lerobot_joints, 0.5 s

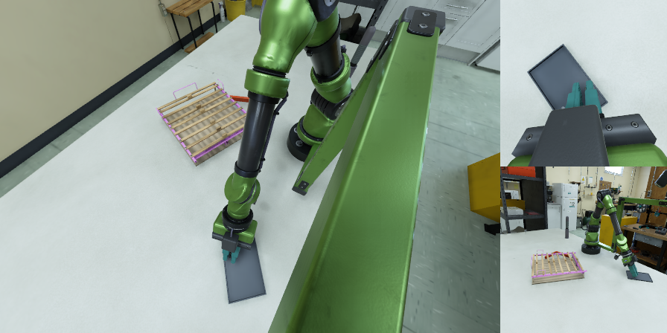R joints -57 33 22 121 -69 -6 43, 58 465 28, -12 55 -83, 97 23 1, 11. Camera 12 444 528, 23 -41 -88, -87 -49 0
{"j1.pos": -57.4, "j2.pos": 32.9, "j3.pos": 21.7, "j4.pos": 120.6, "j5.pos": -69.1, "j6.pos": -6.1, "j7.pos": 43.1, "grip.pos": 12}

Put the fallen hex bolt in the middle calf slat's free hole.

{"j1.pos": -61.9, "j2.pos": 32.4, "j3.pos": 11.8, "j4.pos": 128.2, "j5.pos": -32.2, "j6.pos": -32.6, "j7.pos": 19.1, "grip.pos": 12}
